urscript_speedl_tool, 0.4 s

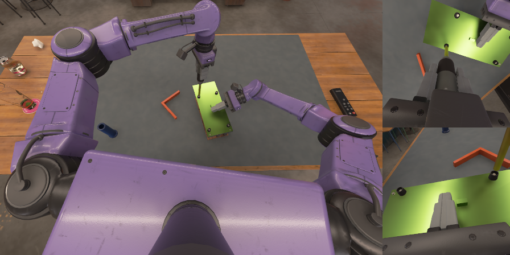R 116 630 345, -85 48 -21, -24 0 97, 0. L 42 466 429, 0 100 0, 37 0 -93, 33. Base. Camera 718, 0 93 36, 100 0 0

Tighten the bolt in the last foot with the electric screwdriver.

speedl(in_tool([0.000, 0.000, 0.000, 0.00, 0.00, 0.00]), a=5) # right
rq_move(255) # right
speedl(in_tool([0.143, 0.017, -0.067, 0.00, 0.00, 0.00]), a=5) # left
rq_move(191) # left
set_base([0.000, 0.000, 0.000])
